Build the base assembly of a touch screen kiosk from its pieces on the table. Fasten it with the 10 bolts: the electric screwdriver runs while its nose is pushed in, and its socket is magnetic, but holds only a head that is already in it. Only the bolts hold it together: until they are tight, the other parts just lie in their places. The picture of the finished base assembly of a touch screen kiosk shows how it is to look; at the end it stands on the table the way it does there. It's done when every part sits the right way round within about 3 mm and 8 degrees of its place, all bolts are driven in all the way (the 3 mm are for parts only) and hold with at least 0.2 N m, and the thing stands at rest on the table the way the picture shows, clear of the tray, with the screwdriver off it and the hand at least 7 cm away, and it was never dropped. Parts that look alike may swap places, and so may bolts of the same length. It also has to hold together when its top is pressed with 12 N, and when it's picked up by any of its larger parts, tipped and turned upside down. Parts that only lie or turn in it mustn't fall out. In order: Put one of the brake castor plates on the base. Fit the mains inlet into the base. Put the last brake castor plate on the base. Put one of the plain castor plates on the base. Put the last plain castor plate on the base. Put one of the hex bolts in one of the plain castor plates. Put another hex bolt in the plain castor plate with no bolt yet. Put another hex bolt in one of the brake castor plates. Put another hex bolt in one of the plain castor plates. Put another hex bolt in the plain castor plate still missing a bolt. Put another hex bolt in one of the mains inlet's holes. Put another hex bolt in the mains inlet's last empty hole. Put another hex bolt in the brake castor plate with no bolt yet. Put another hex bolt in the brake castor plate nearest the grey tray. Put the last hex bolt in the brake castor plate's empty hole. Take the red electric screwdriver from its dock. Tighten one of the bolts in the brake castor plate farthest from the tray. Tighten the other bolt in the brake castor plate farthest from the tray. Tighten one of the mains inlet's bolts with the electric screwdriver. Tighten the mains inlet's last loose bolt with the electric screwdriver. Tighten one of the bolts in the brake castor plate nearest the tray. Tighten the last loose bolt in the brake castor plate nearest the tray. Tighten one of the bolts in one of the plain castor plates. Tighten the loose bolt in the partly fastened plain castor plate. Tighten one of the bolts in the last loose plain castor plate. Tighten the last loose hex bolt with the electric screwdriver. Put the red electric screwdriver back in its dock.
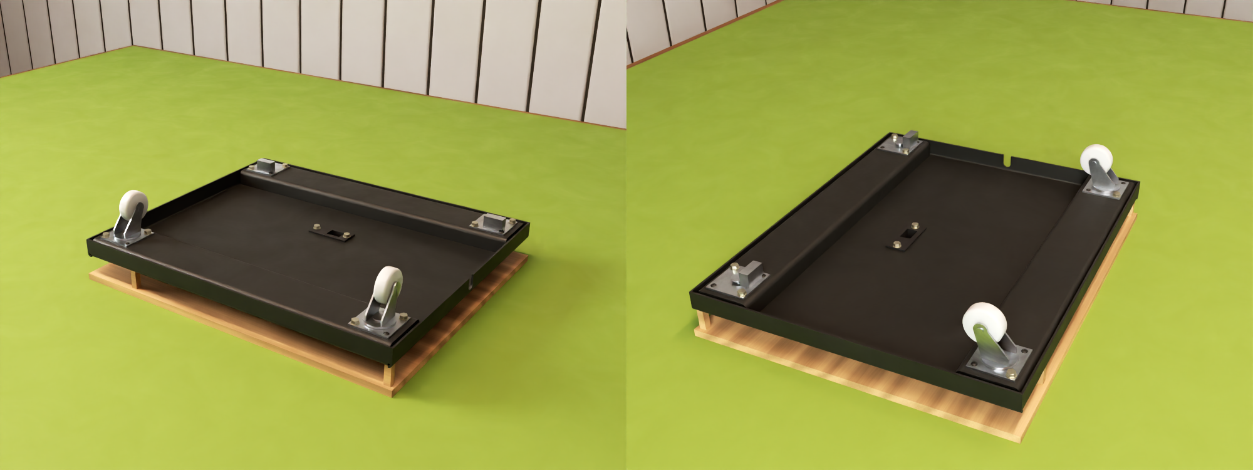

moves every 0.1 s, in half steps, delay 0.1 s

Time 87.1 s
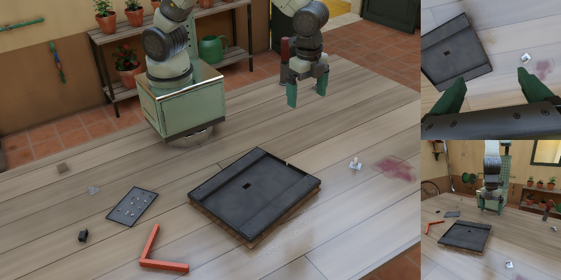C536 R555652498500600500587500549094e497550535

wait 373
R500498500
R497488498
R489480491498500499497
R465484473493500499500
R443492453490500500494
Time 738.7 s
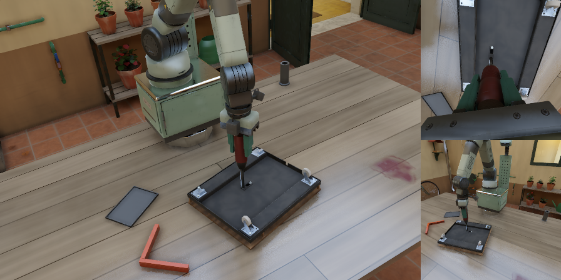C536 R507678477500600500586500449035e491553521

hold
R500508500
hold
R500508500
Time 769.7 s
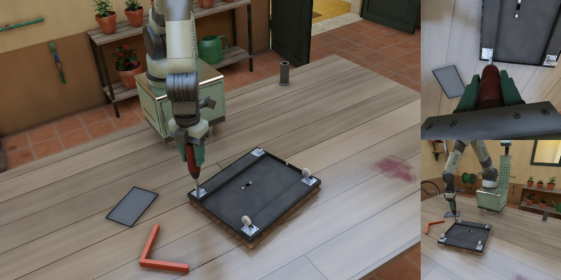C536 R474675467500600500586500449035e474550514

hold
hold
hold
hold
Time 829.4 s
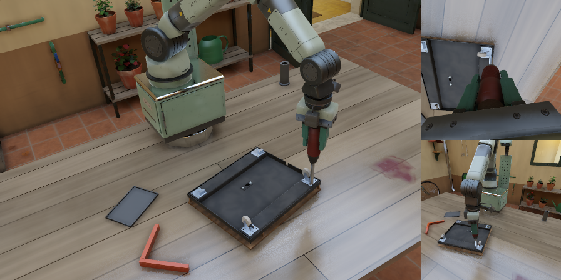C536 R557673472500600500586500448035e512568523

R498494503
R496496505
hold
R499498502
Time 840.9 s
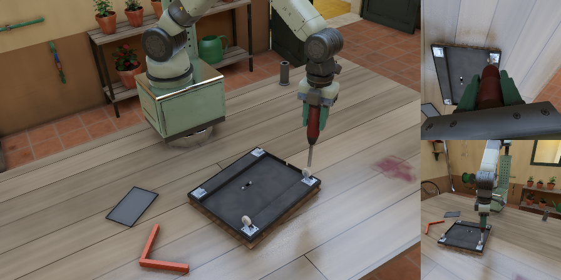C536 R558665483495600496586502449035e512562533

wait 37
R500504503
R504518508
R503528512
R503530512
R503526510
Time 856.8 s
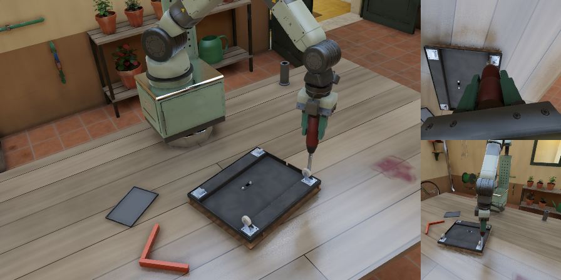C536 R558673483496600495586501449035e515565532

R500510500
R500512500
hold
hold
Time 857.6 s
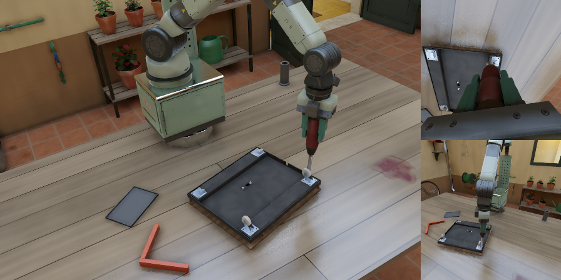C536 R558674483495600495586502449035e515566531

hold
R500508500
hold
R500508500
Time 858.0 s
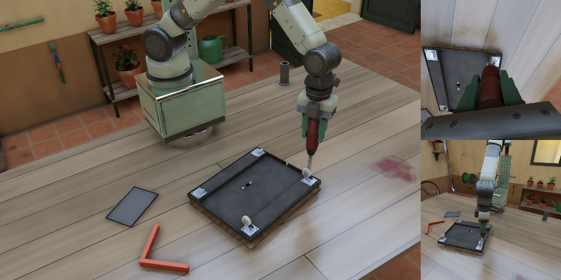C536 R558675483495600495586502449035e516566531

hold
R500510500
hold
hold
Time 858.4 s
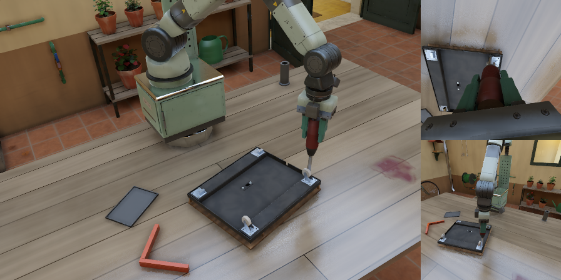C536 R558675483495600496586502449035e516566531

hold
hold
hold
R499510502
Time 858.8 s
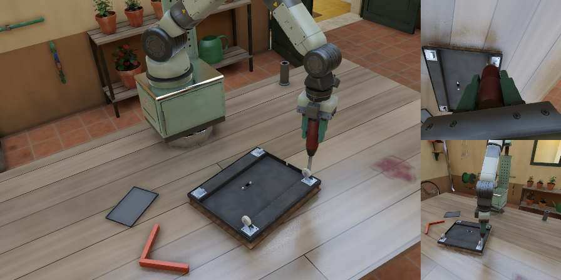C536 R558675483495600495586502449035e516566531

hold
R500508500
hold
R500508500
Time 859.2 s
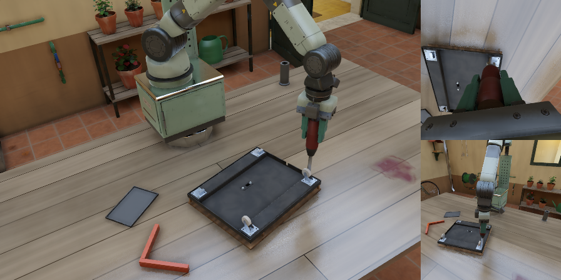C536 R558675483495600495586502449035e516566531

hold
R500510500
hold
hold
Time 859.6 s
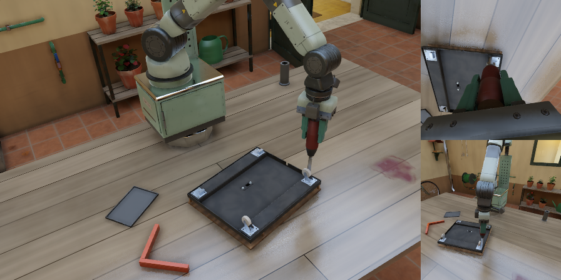C536 R558675483495600495586502449035e516567531

hold
hold
hold
hold
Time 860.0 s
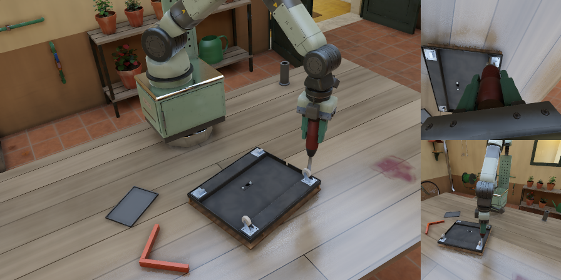C536 R558675483495600495586502449035e516567531

hold
hold
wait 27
R499496502
R499482502
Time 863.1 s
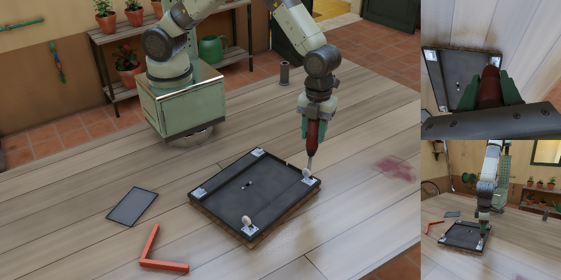C536 R558675483495600495586502449035e516567531

R499466502
R502444501
R503428502500498500500
R503420505500494500500
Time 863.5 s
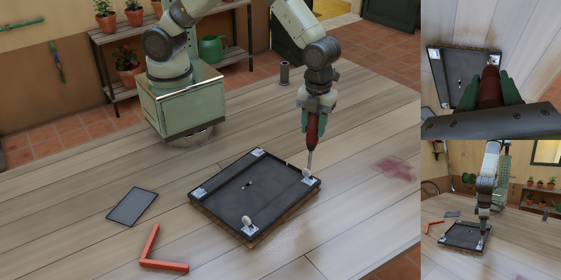C536 R558667483496600495586501449035e512561534

R504432534502476501500
R505450568503456502500
R506468593503444502500
R505478601503440502500
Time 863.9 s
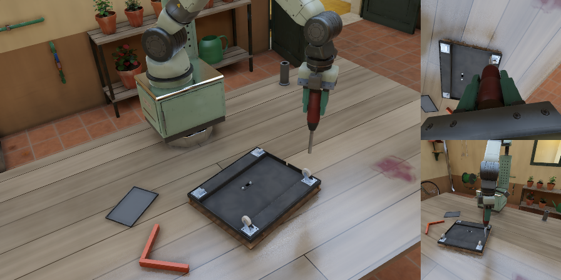C536 R559654493496600495595503469035e506553541

R503484596503438502500
R503486594504436501500
R500486591504436501500
R500486591505436504500
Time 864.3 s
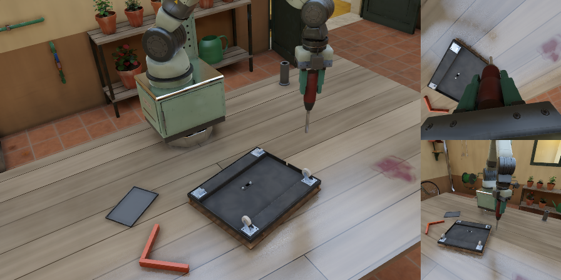C536 R560651513497600496599504515035e500548547

R499486588503436502500
R499486583503438502500
R500488581504438501500
R500492581504436501500
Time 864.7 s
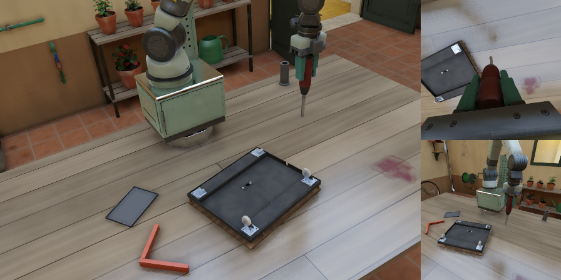C536 R560649529497600496585505553035e497545551

R498494577503438502500
R501492577502438501500
R501490574503436500500
R500492571504438501500
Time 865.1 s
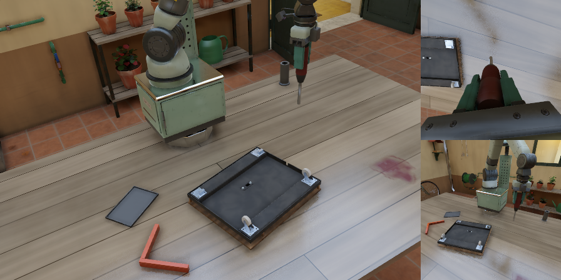C536 R560648548497600497546504589035e494543555

R504494569503438502500
R505496572502438501500
R503496574503438500500
R503498574503438500500
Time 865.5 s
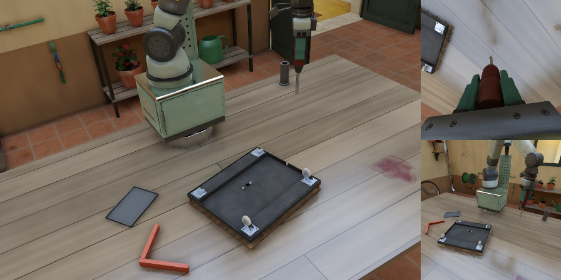C536 R561647564498600498502503600035e495543558

R504498576503436500500
R504498576502438501500e512506520
R502500578502438501500
R502502578503436500500
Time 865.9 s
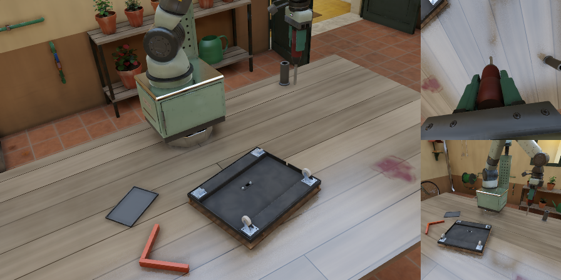C536 R562647580498600498456501590035e497544562

R505500578503438500500
R508498585503436500500
R508498585503436500500
R505500585502438501500
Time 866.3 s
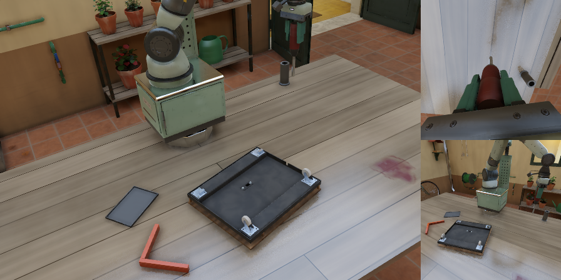C536 R563647597499600499420500560035e502547565

R504502589501438498500
R503502591501438498500
R502502595503438500500
R501504600503436500500
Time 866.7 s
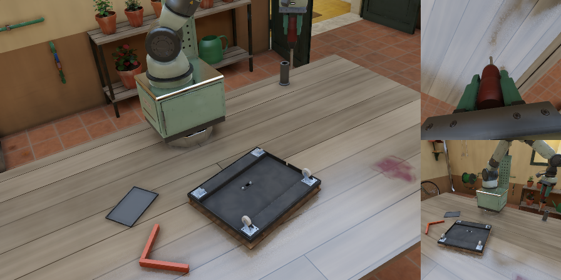C536 R564648616499600499402500518035e509553571

R498506600501438498500
R494506605501438498500
R494512602501440498500
R494522592501446498500
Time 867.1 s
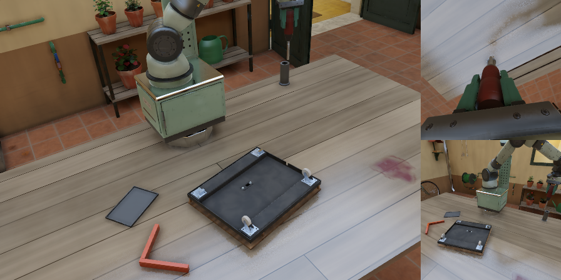C536 R564649638500600500404500472035e517561580

R495542562500464500500
R496562528500484500500
R500572503
R500574500
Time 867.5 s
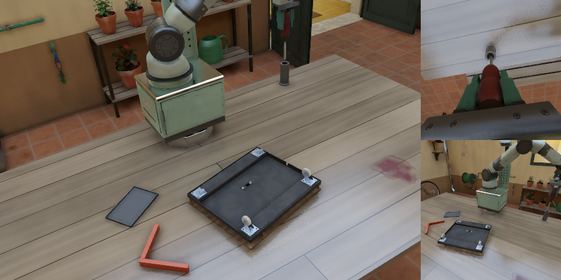C536 R563660649500600500413500451035e522569587

R501572498
R502568501
R502554501
R503538500
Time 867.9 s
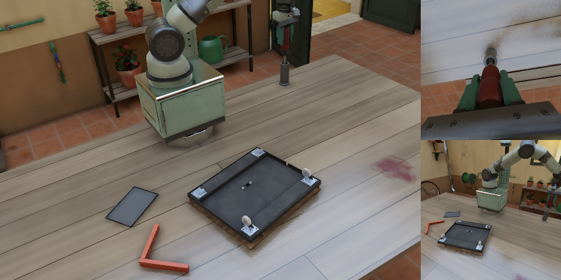C536 R563675649500600500412500452035e526576589

R502518501
hold
hold
hold
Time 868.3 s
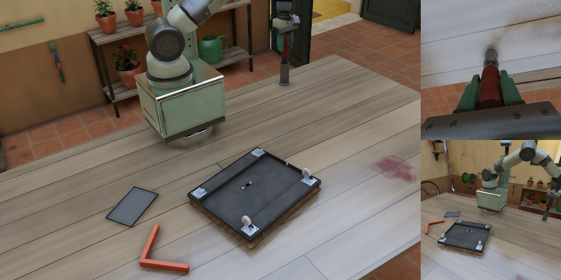C536 R563679649500600500412500452035e526577590

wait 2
R501500498
R501502498
R501506498
R501508498
R498510499
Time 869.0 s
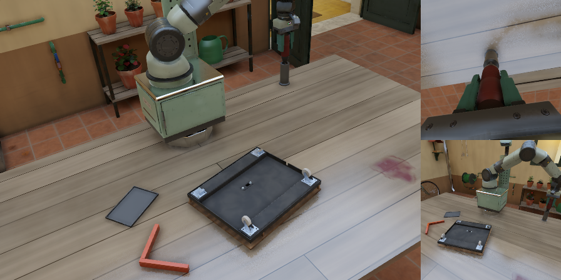C536 R564680649500600500412500452035e527578590

R498510499
R500510500
R500508500
R500504500
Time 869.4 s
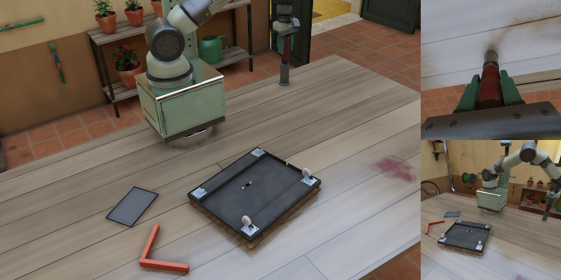C536 R564683648500600500412500452035e527579591

R500502500
hold
hold
hold
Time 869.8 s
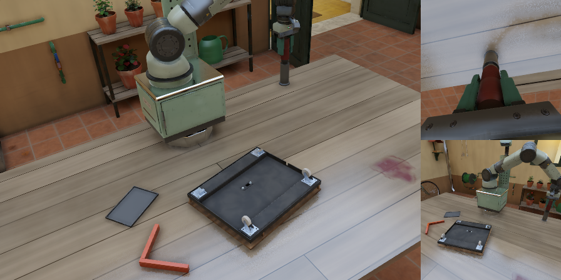C536 R563683649500600500412500452035e528579591

hold
R500500500500500500519
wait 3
R500500500
hold
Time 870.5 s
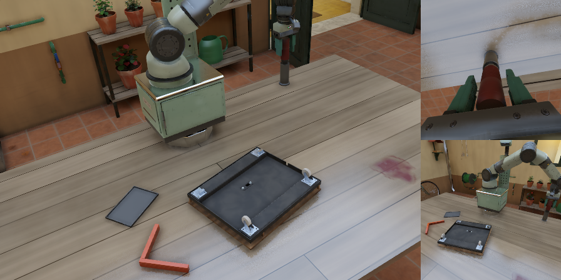C536 R564683649500600500412500452054e528579591

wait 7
R500494500
R498484499
R497468500
R499452502
R502440501
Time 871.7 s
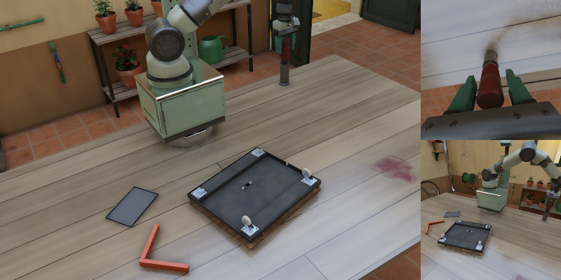C536 R563678649500600500412500452054e526576589

R503436500
R501438498
R498440499
R499448502
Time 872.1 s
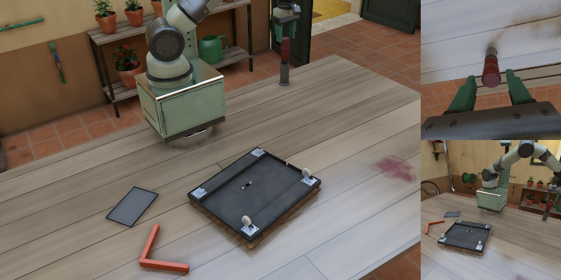C536 R563665648500600500412500452054e522570587

R502464501
R502480501
R500492500
hold
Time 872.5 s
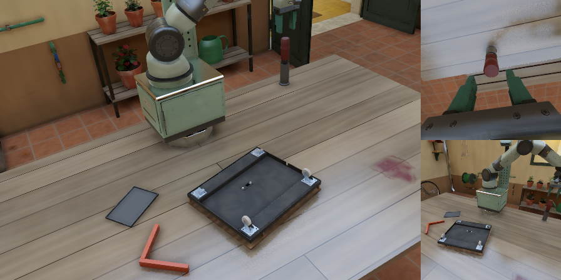C536 R563658649500600500412500452054e521568586

hold
hold
hold
hold
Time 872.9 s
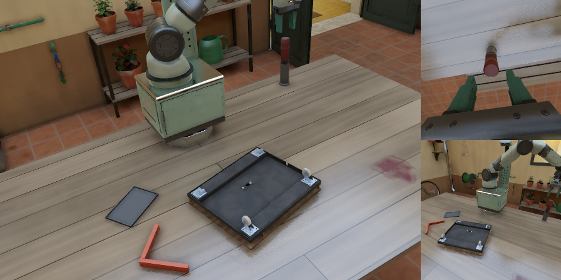C536 R564658649500600500412500452054e521568586

hold
hold
hold
hold
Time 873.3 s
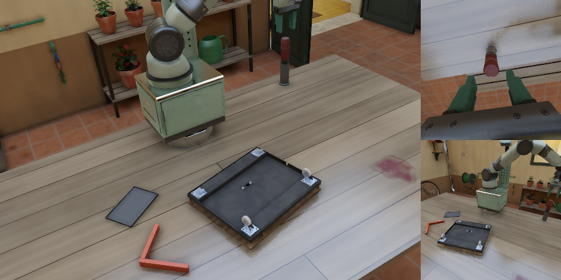C536 R564658649500600500412500452054e521568586

done
